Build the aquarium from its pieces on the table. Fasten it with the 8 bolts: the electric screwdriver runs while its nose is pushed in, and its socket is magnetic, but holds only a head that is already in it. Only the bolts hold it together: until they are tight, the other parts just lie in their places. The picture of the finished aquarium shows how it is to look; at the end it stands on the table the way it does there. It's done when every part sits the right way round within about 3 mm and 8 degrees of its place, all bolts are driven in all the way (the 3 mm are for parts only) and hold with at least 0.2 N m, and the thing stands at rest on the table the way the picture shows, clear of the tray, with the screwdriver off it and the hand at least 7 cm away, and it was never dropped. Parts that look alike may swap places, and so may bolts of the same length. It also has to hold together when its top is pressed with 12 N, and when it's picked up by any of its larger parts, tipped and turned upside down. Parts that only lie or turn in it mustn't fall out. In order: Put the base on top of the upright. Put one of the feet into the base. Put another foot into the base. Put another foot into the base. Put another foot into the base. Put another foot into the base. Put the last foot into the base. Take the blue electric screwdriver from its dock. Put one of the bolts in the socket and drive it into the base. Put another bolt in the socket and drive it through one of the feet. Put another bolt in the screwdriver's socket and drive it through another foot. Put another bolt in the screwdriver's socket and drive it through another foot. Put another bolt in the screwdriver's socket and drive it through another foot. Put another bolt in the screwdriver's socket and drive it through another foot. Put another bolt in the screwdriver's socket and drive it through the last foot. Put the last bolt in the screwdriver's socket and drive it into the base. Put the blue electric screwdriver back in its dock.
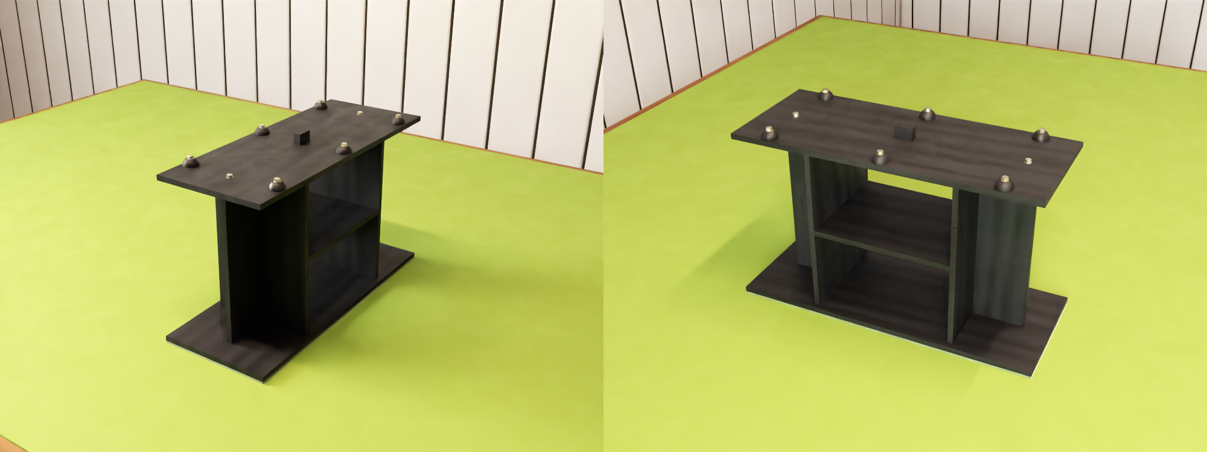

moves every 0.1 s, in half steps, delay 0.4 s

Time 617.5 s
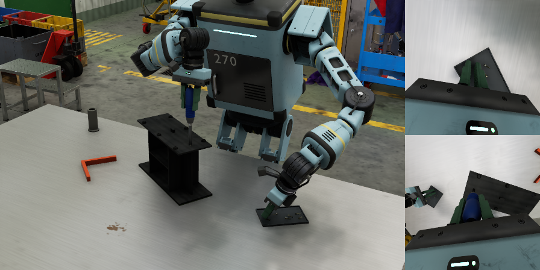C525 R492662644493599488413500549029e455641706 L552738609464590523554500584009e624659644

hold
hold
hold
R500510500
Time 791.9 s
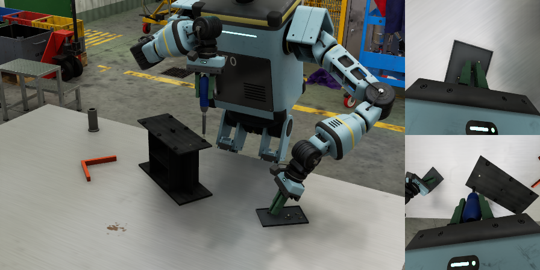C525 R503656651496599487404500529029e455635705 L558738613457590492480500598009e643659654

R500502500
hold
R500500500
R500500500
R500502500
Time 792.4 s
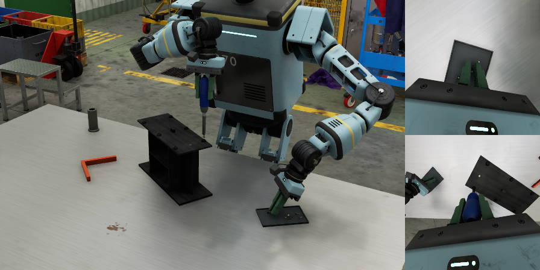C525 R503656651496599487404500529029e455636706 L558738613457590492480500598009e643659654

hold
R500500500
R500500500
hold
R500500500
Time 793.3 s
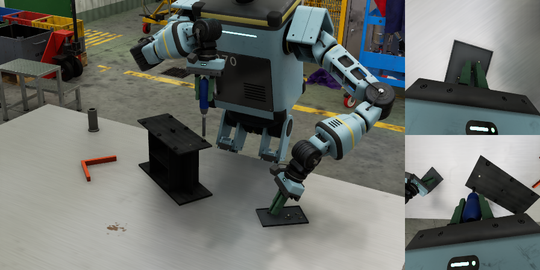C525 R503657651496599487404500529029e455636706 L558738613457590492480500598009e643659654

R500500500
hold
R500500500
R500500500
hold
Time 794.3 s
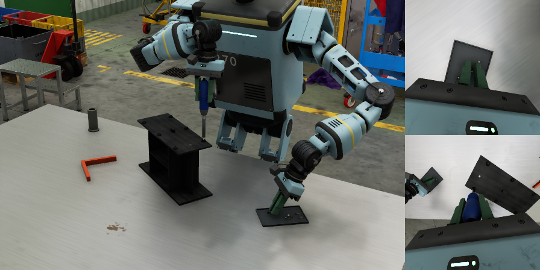C525 R503658651496599487404500529029e454637706 L558738613457590492480500598009e643659654

hold
R500500502
hold
R498500502
R498500500
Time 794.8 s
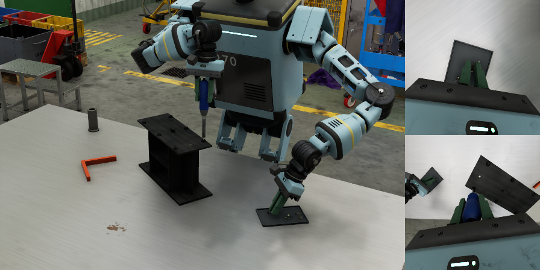C525 R503659651496599487404500529029e455639706 L558738613457590492480499598009e643659654

R498502502
hold
hold
hold
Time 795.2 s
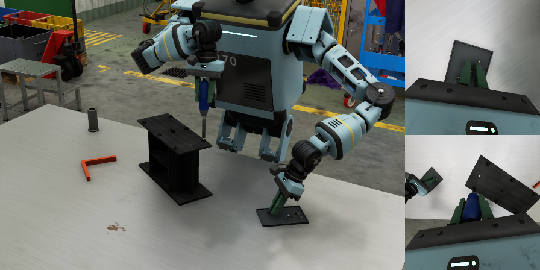C525 R503659651496599487404500529029e455639706 L558738613457590492480500598009e643659654

R500502500
hold
hold
hold
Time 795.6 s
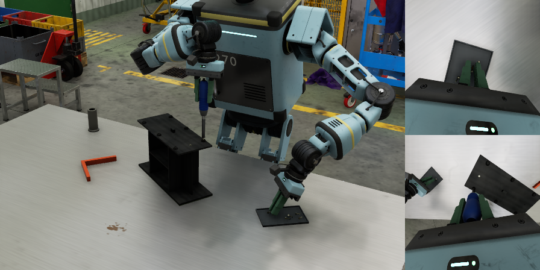C525 R503659651496599487404500529029e455639706 L558738613457590492480500598009e643659654

hold
hold
hold
hold
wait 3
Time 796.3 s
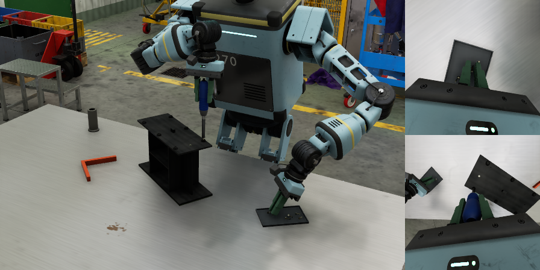C525 R503659651496599487404500529029e455639706 L558738613457590492480500598009e643659654

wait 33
R500500498
R501500496
R503500495
R503500495
hold
hold
R500500502498500500500
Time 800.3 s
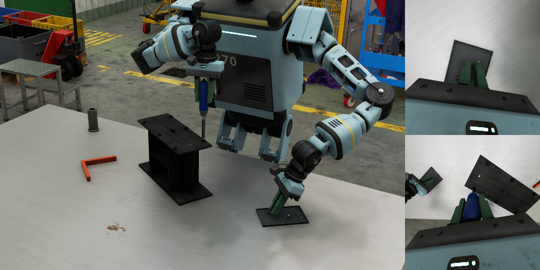C525 R503659651496599487404500529029e456639706 L558738613457590492480500598009e643659654

R499500504
hold
hold
hold
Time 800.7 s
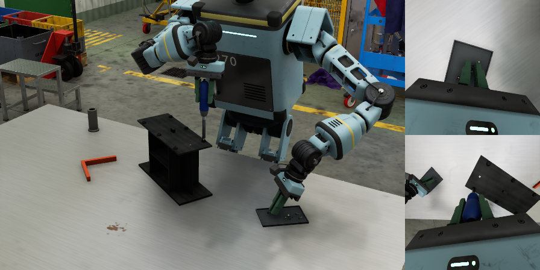C525 R503659651496599487404500529029e456639706 L558738613457590492480500598009e643659654

hold
hold
hold
hold
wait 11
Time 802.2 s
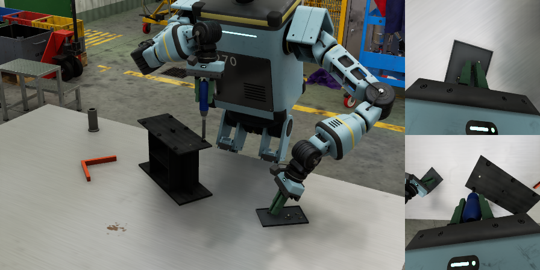C525 R503659651496599486404500529029e455640706 L558738613457590492480500598009e643659654

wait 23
R500502500
R500506500
R500508500
R500510500
hold
hold
hold
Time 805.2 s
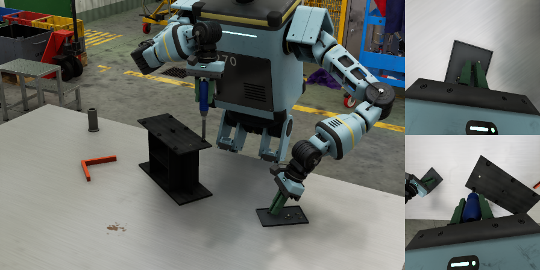C525 R503660651496599486404500529029e455640706 L558738613457590492480500598009e643659654

hold
hold
hold
R500508500
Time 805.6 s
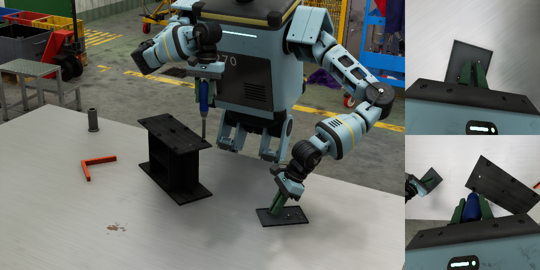C525 R503660651496599486404500529029e455640706 L558738613457590492480500598009e643659654

R500510500
hold
hold
R500510500
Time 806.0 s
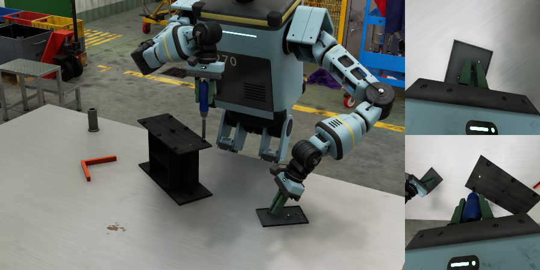C525 R503660651496599486404500529029e455640706 L558738613457590492480500598009e643659654

hold
hold
hold
R500510500
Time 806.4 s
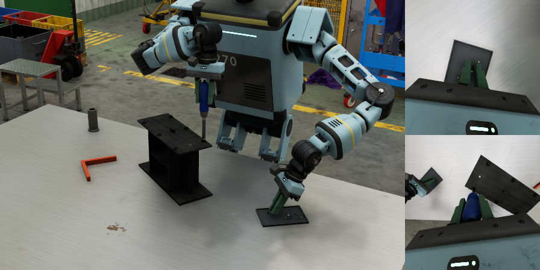C525 R503660651496599486404500529029e455640706 L558738613457590492480500598009e643659654

hold
hold
R498510500
hold
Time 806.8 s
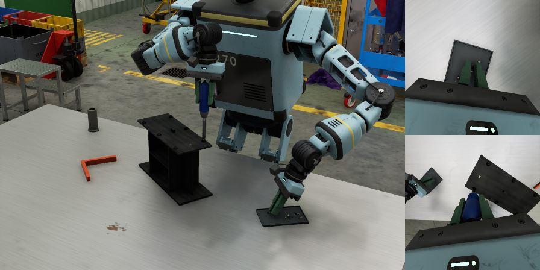C525 R503660651495599486404500529029e455640706 L558738613457590492480500598009e643659654

R500510500
R500510500
hold
R500510500
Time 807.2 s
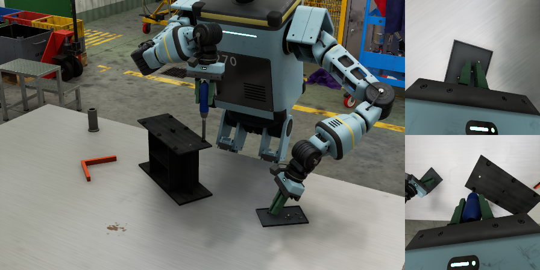C525 R503661651496599486404500529029e455640706 L558738613457590492480500598009e643659654

hold
hold
R500512500
hold
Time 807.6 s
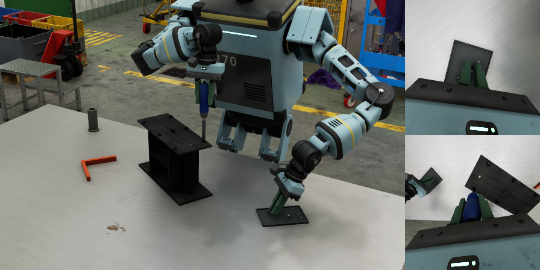C525 R503661651496599486404500529029e455641706 L558738613457590492480500598009e643659654

hold
hold
hold
hold
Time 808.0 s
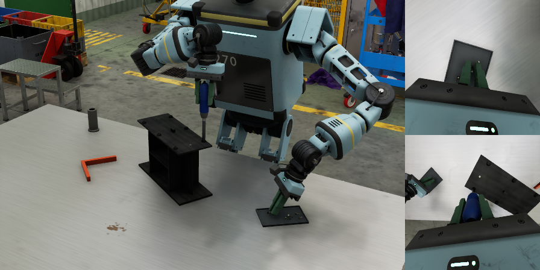C525 R503661651495599486404500529029e455641706 L558738613457590492480500598009e643659654

hold
R500512500
hold
hold
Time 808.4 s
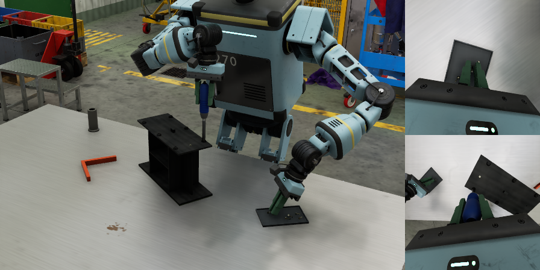C525 R503661651495599486404500529029e455641706 L558738613457590492480500598009e643659654

hold
hold
hold
hold
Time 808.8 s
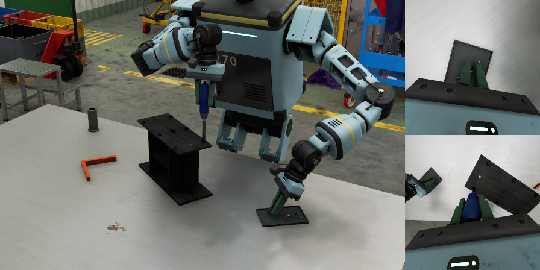C525 R503661651495599486404500529029e455641706 L558738613457590492480500598009e643659654

hold
R500510500
hold
hold
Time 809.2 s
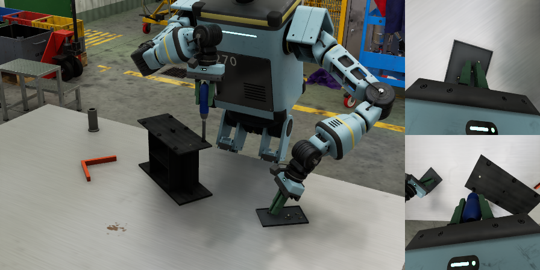C525 R503662651496599486404500529029e455641706 L558738613457590492480500598009e643659654

hold
hold
hold
hold
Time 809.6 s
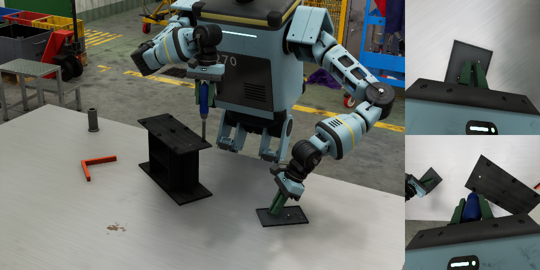C525 R503662651495599486404500529029e455641706 L558738613457590492480500598009e643659654

hold
hold
hold
hold
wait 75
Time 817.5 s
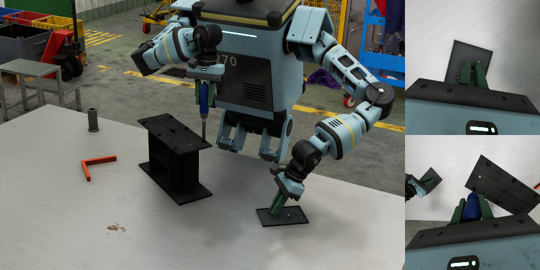C525 R503662651495599486404500529029e455641706 L558738613457590492480500598009e643659654

hold
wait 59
L500504500
L500506500
L500506500
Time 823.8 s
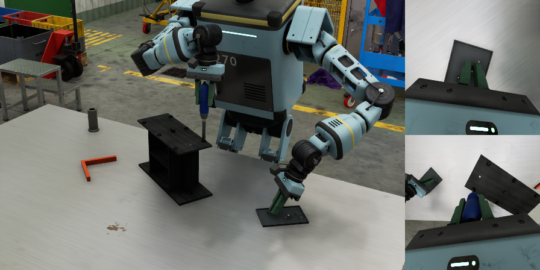C525 R503662651495599486404500529029e455641706 L558738613457590492480500598009e643659654

L500506500
L500506500
L500506500
L498506500
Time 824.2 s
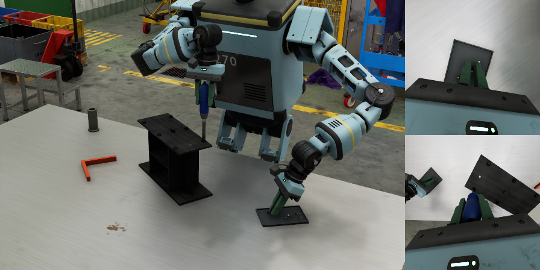C525 R503662651495599486404500529029e455641706 L558739613457590492480500598009e643659654

L498508500
L500506500
L500500500
hold
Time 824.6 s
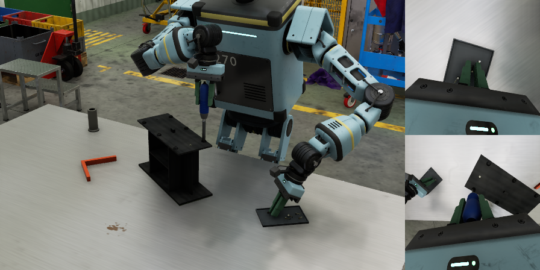C525 R503662651495599486404500529029e455641706 L558740613457590492480500598009e643660654

hold
hold
hold
hold
L500500498500500500497
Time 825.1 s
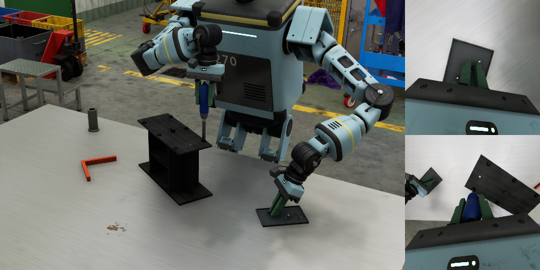C525 R503662651495599486404500529029e455641706 L558740613457590492480500598009e643660654

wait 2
L500502500500500500497
hold
R500512500
hold
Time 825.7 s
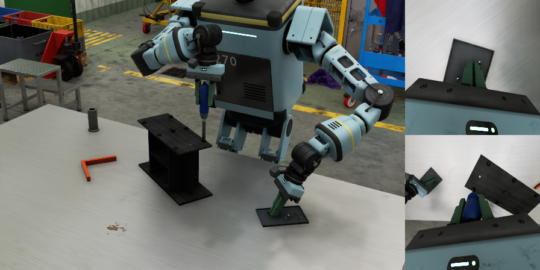C525 R503662651495599486404500529029e455641706 L558740613457590492480500598003e643660654

hold
L500502500500500500504
hold
hold
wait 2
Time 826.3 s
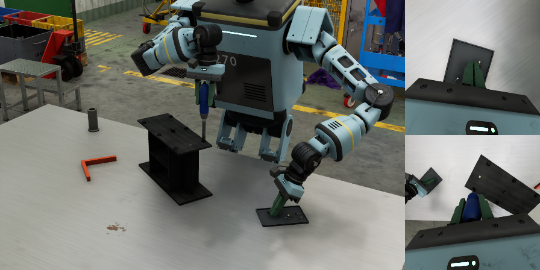C525 R503662651495599486404500529029e455641706 L558740613457590491480500598001e643660654

hold
hold
hold
hold
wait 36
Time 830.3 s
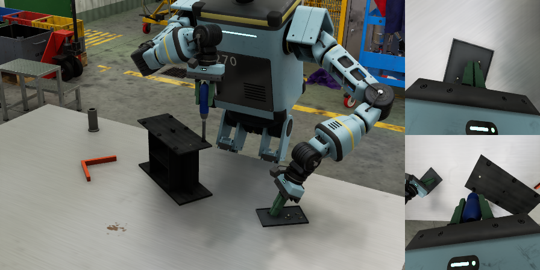C525 R503662651495599486404500529029e455641706 L558740613457590491480500598002e643660654

hold
hold
hold
hold
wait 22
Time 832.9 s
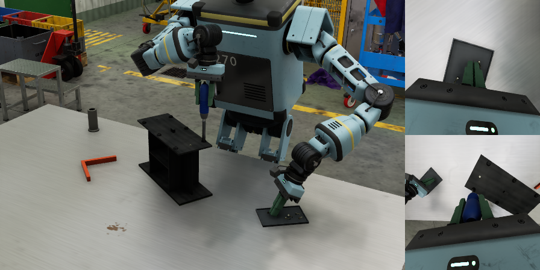C525 R503662651495599486404500529029e455641706 L558740613457590491480500598002e643660654

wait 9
L500486500
L498464498
L489440496503490493500
L475426497505476485500
L455426497511458473500
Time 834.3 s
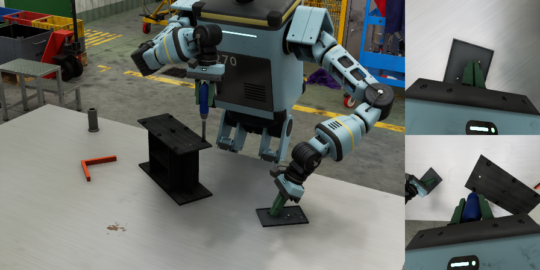C525 R503662651495599486404500529029e455641706 L558740613457590491480500598002e643660654

L440438498517444464500
L433444499523436461500
L429448502527432462500
L427448504532432465500e357492459
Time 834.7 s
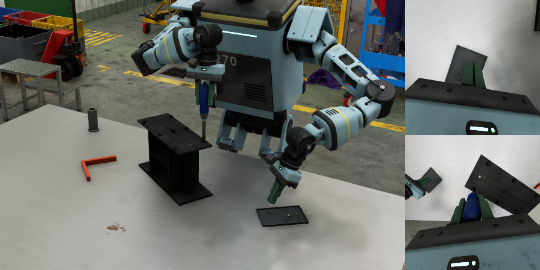C525 R503662651495599486404500529029e455641706 L553724613469594489463499593002e639657650

L428446506535434471500
L425444511538434476500
L422448518541434480500e376474494
L424450529544434485500e402466499
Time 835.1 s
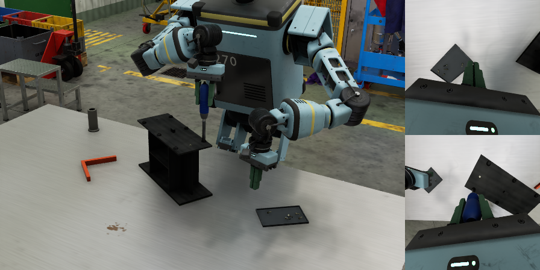C525 R503662651495599486404500529029e455641706 L539713613499600500423499564002e611658640

L429452545543434491500
L433456560545434499500e472490504
L433460573544434505500
L431458575545432509500
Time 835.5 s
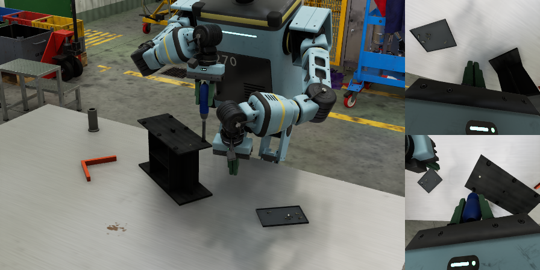C525 R503662651496599486404500529029e455641706 L522701617506594532402500519002e586652638

L431462575544434516500
L429466573541434520500
L429472571537436523500
L442488558526454519500
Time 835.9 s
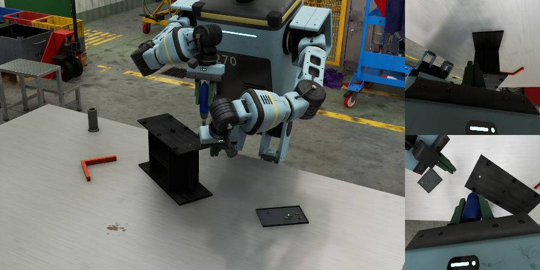C525 R503662651495599486404500529029e455641706 L507691632482579558404500470002e583654639

L459508541513476512500
L474520524
L485520515500498502500
L491514508
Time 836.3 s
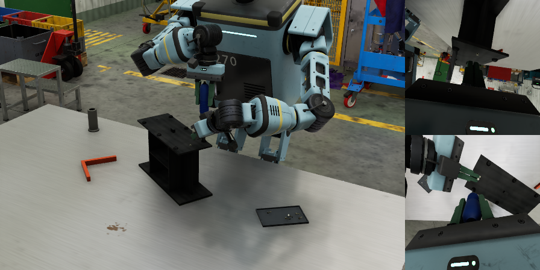C525 R503662651495599486404500529029e455641706 L494686645448560561424501435002e591665643

L495510505
L496506503
L496504503
L498502500
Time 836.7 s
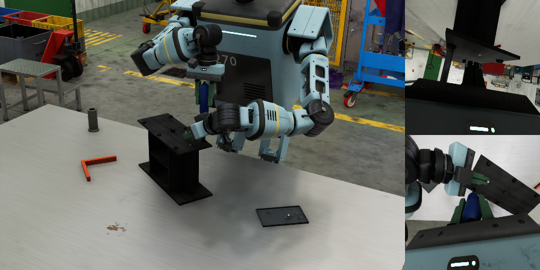C525 R503662651496599486404500529029e455641706 L489689650442556560428501430002e592671646

hold
hold
hold
hold
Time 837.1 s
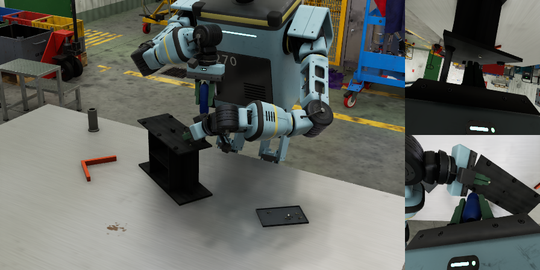C525 R503662651495599486404500529029e455641706 L488690651442556560428500430002e591671646

hold
L500506498
L500514498
L500516500
L500514500
L502510500
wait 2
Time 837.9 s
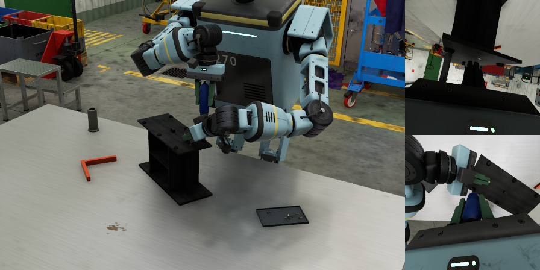C525 R503662651495599486404500529029e455641706 L488691651442556560428500430002e591672647

hold
Le497510507
L502512498
hold
